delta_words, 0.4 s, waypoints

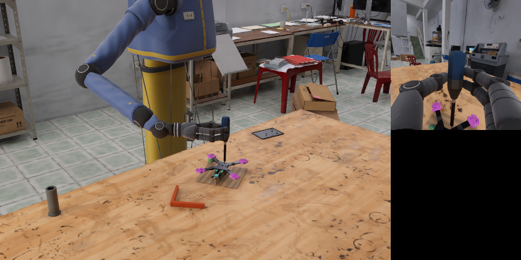R 117 668 1625, 100 0 -3, -3 -1 -100, 28, tips 0 -26 176, 15 24 177, -15 24 178. Base. Camera 893, 0 38 93, 100 0 0

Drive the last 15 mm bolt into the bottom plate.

R right 1 down 3 close 15t500522492i500482494m500480492 B500500500
